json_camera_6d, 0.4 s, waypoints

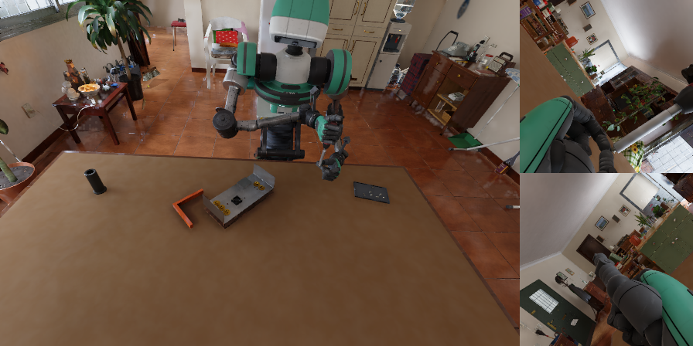R 307 -142 801, 88 31 -36, -47 48 -74, 0, tips 66 94 80, 22 37 69, 5 32 58, -11 29 55, -28 36 68. L 233 -22 943, -92 2 -40, -33 -59 74, 0, tips 18 -39 106, 19 -52 108, 7 -45 63, -11 -43 56, -22 -42 51. Base. Camera 1515, 7 -73 -68
{"right": {"position": [0.307, -0.142, 0.801], "rotation": [0.053, -0.824, -0.564, -0.472, 0.477, -0.741], "gripper": 0.000, "thumb": [0.066, 0.094, 0.080], "index": [0.022, 0.037, 0.069], "middle": [0.005, 0.032, 0.058], "ring": [-0.011, 0.029, 0.055], "little": [-0.028, 0.036, 0.068]}, "left": {"position": [0.233, -0.022, 0.943], "rotation": [0.224, -0.805, -0.550, -0.327, -0.593, 0.735], "gripper": 0.000, "thumb": [0.018, -0.039, 0.106], "index": [0.019, -0.052, 0.108], "middle": [0.007, -0.045, 0.063], "ring": [-0.011, -0.043, 0.056], "little": [-0.022, -0.042, 0.051]}, "base": [0.000, 0.000, 0.000]}

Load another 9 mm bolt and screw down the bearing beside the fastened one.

{"right": {"position": [0.307, -0.142, 0.801], "rotation": [0.057, -0.823, -0.565, -0.471, 0.477, -0.742], "gripper": 0.000, "thumb": [0.064, 0.095, 0.080], "index": [0.022, 0.037, 0.065], "middle": [0.005, 0.035, 0.057], "ring": [-0.011, 0.032, 0.052], "little": [-0.028, 0.037, 0.065]}, "left": {"position": [0.234, -0.023, 0.943], "rotation": [0.221, -0.808, -0.547, -0.354, -0.589, 0.727], "gripper": 0.000, "thumb": [0.018, -0.044, 0.103], "index": [0.020, -0.047, 0.105], "middle": [0.007, -0.045, 0.063], "ring": [-0.011, -0.043, 0.056], "little": [-0.021, -0.042, 0.051]}, "base": [0.000, 0.000, 0.000]}
